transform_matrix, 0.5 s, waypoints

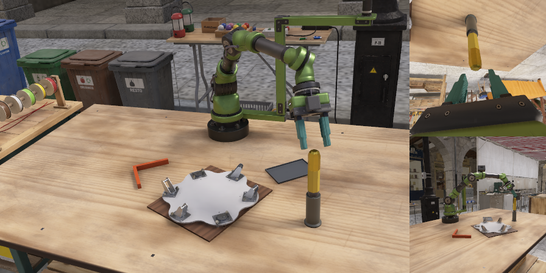R 481 431 257, 50 26 -83, -47 88 0, 48. Camera 1436 589 783, -80 -39 -45, -39 92 -10
matrix: -0.732 -0.468 0.496 0.481 -0.388 0.884 0.262 0.431 -0.561 -0.001 -0.828 0.257; gripper: 0.048

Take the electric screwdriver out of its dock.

matrix: -0.732 -0.468 0.496 0.480 -0.387 0.884 0.262 0.430 -0.561 0.000 -0.828 0.172
